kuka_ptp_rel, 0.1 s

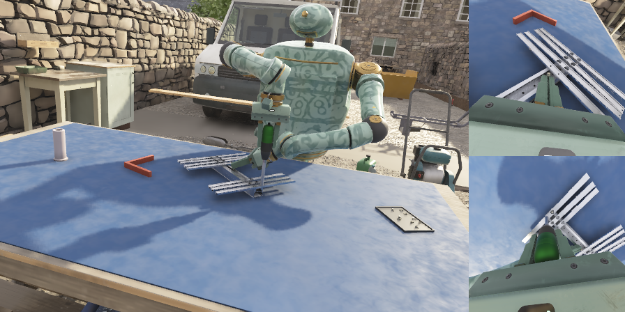R joints 111 1 -107 56 -102 97 5, 596 -7 177, 0 0 -100, 31 -95 0, 34. L joints 72 15 -93 83 -88 25 -47, 484 -139 45, 7 -87 -50, -100 -7 -1, 2. Torso joints 257. Base. Camera 1591 231 457, -90 -31 -31, -35 93 9

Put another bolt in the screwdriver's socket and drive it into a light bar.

R: GRIP(24.5)
L: GRIP(0.0)
